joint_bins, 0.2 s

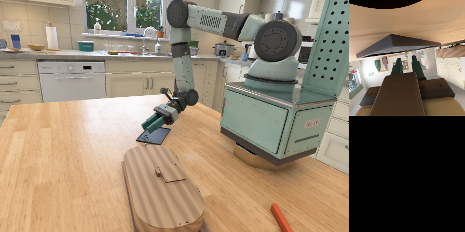R joints 66 72 -3 122 106 71 -14, 311 -286 37, 88 18 -43, -20 98 -1, 28. Camera 606 414 370, -47 -81 -35, -87 48 7

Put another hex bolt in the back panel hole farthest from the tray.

128 129 128 127 128 128 128 37
